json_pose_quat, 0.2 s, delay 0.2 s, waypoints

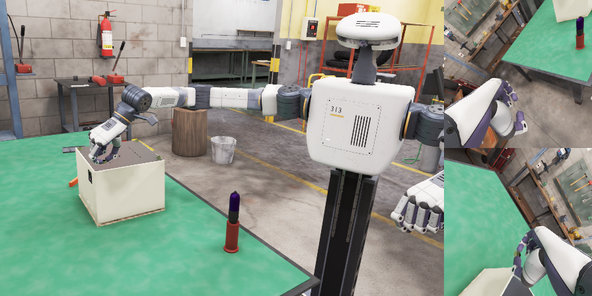R 585 -597 243, 3 -23 -97, 100 -6 4, 4, tips 17 33 106, 18 60 109, 7 45 65, -10 42 58, -21 41 52. L 538 244 304, 0 0 -100, -67 74 0, 14, tips 18 -27 106, 17 -67 108, 6 -44 74, -10 -40 66, -21 -39 59. Base. Camera 1241 236 655, -80 -50 -32, -55 84 5
{"right": {"position": [0.585, -0.597, 0.243], "rotation": [0.093, 0.725, 0.679, -0.067], "gripper": 0.004, "thumb": [0.017, 0.033, 0.106], "index": [0.018, 0.060, 0.109], "middle": [0.007, 0.045, 0.065], "ring": [-0.010, 0.042, 0.058], "little": [-0.021, 0.041, 0.052]}, "left": {"position": [0.538, 0.244, 0.304], "rotation": [0.001, 0.359, -0.933, -0.001], "gripper": 0.014, "thumb": [0.018, -0.027, 0.106], "index": [0.017, -0.067, 0.108], "middle": [0.006, -0.044, 0.074], "ring": [-0.010, -0.040, 0.066], "little": [-0.021, -0.039, 0.059]}, "base": [0.000, 0.000, 0.000]}

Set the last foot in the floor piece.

{"right": {"position": [0.582, -0.605, 0.242], "rotation": [0.090, 0.751, 0.650, -0.071], "gripper": 0.000, "thumb": [0.017, 0.036, 0.104], "index": [0.020, 0.055, 0.107], "ring": [-0.010, 0.042, 0.057]}, "left": {"position": [0.539, 0.244, 0.304], "rotation": [0.001, 0.354, -0.935, -0.001], "ring": [-0.010, -0.041, 0.066]}, "base": [0.000, -0.001, 0.000]}
